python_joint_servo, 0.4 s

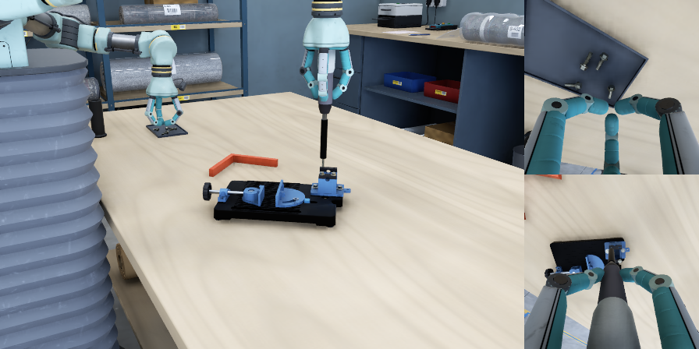R joints 103 26 -114 56 -100 98 -114, 644 -258 231, 1 -1 -100, 34 -94 1, 21, tips 0 -20 145, 16 11 146, -15 8 146. L joints 56 55 -65 85 -137 104 -40, 486 389 34, -7 -6 -100, 83 -55 -3, 11, tips 0 13 133, 12 -7 133, -12 -7 132. Torso joints 367. Base. Camera 49 -1140 438, 43 84 -34, 89 -46 -1
right.servo_j([1.803, 0.451, -1.993, 0.969, -1.753, 1.711, -1.997])
right.gripper.move(0.021)
right.move_thumb(0.000, -0.020, 0.145)
right.move_index(0.016, 0.011, 0.146)
right.move_middle(-0.015, 0.008, 0.146)
left.servo_j([0.970, 0.961, -1.140, 1.484, -2.384, 1.810, -0.697])
left.gripper.move(0.011)
left.move_thumb(0.000, 0.013, 0.133)
left.move_index(0.012, -0.007, 0.133)
left.move_middle(-0.012, -0.007, 0.132)
torso.move(0.367)
base.move(0.000, 0.000, 0.000)

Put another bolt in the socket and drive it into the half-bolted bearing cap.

right.servo_j([1.797, 0.453, -1.991, 0.971, -1.753, 1.704, -1.994])
right.gripper.move(0.007)
right.move_thumb(0.001, 0.004, 0.132)
right.move_index(-0.014, -0.011, 0.121)
right.move_middle(0.013, -0.007, 0.127)
left.move_thumb(0.000, 0.014, 0.133)
left.move_middle(-0.012, -0.007, 0.133)
